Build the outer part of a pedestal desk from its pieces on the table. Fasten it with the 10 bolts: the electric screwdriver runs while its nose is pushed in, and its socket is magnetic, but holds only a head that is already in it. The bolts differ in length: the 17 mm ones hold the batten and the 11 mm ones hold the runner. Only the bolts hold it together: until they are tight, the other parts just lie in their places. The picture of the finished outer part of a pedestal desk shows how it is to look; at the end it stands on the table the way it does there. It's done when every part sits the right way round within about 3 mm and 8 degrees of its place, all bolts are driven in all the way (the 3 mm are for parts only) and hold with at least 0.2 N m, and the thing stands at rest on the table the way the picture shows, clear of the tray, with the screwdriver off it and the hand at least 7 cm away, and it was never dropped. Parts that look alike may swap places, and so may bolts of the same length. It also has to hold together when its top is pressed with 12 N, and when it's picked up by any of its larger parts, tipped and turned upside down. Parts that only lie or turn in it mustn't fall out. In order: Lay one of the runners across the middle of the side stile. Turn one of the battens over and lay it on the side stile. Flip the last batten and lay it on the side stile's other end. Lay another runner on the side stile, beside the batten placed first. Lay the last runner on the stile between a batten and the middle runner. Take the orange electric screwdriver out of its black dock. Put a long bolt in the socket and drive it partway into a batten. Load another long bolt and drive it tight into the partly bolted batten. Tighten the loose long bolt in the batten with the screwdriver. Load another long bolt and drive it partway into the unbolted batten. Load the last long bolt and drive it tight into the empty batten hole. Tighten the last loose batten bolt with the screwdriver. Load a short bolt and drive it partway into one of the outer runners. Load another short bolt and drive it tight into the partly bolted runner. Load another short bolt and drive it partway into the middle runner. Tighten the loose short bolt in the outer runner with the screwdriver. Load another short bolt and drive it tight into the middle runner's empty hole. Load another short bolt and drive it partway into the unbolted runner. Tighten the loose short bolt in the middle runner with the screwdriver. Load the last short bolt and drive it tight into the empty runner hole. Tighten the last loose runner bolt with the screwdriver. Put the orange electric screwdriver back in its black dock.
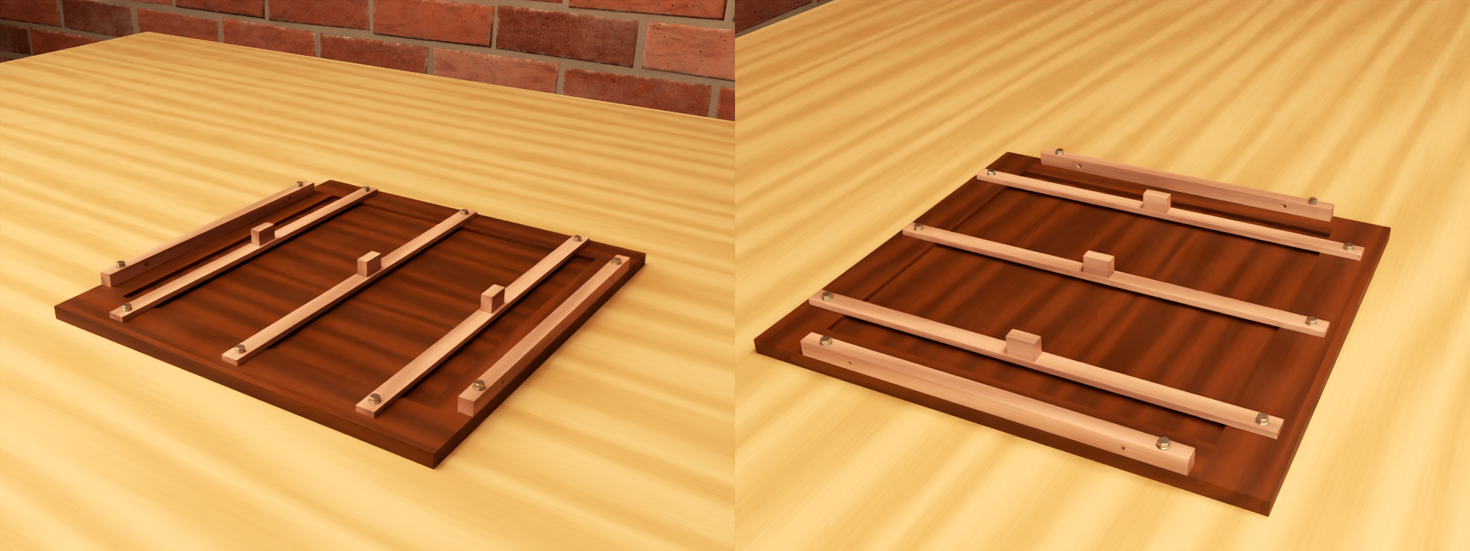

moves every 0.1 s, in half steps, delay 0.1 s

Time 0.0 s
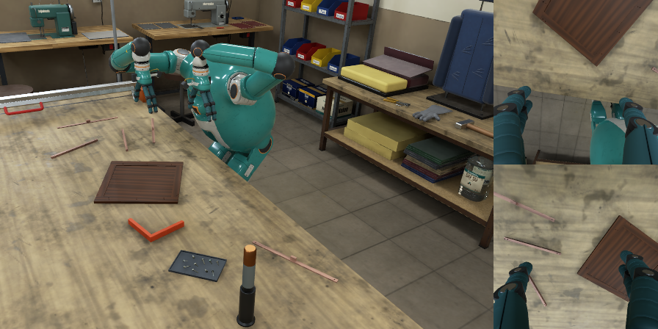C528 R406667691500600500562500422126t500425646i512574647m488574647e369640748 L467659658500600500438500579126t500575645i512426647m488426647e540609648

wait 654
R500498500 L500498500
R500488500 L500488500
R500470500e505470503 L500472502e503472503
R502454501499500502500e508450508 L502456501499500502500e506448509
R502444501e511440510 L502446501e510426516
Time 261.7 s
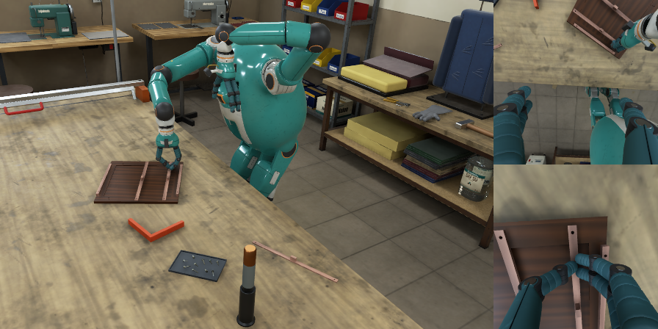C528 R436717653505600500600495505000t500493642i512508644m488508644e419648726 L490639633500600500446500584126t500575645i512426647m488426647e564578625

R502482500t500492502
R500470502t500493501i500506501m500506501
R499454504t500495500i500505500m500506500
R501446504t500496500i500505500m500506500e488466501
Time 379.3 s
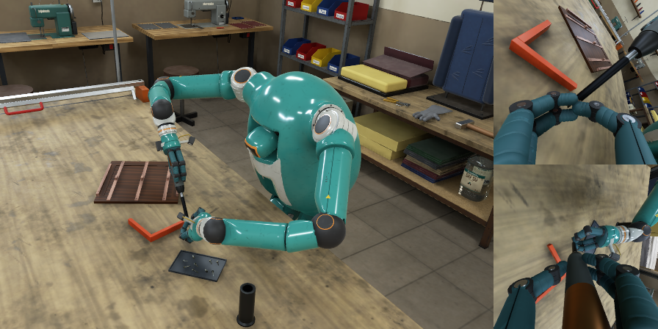C528 R457682566528578444535437431019t500481644i512517645m488519645e431643673 L467712548460547579544435562000t500504628i512495630m488496630e562669485

R498500499486460528500
R498500499486458526500
R498500500486458526500 Li500504498
R500500500486460526500e500496498
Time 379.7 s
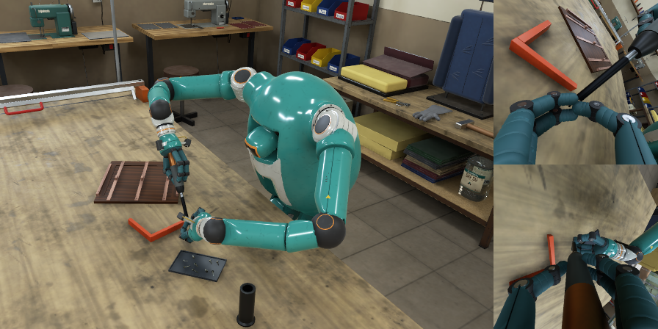C528 R456682566530578445566441453019t500481644i512517645m488519645e431644672 L467712548460547578544435562000t500504628i512495631m488496630e562669485

R500500500486460528500 Li500504498
R500500500486460528500
R500500498488460526500
R500500498491468521500
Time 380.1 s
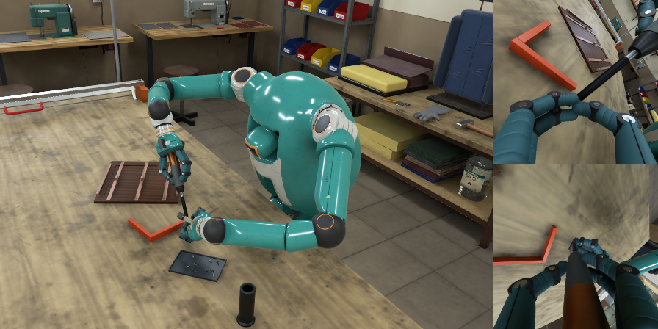C528 R456682566531578446587454483019t500481644i512517645m488519645e431644672 L467712548460547579544435562000t500504628i512495630m488496630e562669485

R500500498495484512500
hold
hold
hold
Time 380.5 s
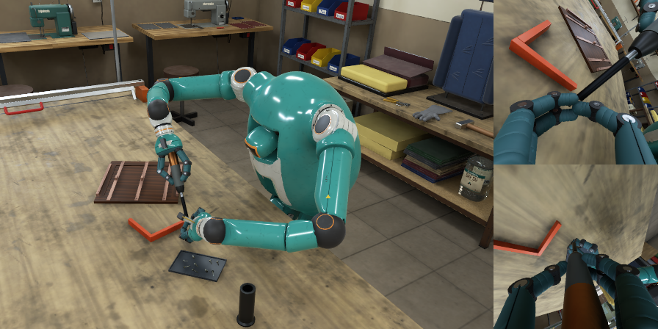C528 R456682566531579447592462498019t500481644i512517645m488519645e431644671 L467712548460547578544435562000t500504628i512495630m488496630e562669485

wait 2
L500498500t500498498i500503499
L501500498t500498499i500502499m500502499
L501502498
L503506497t500499499m500501500
L505510495i500502500
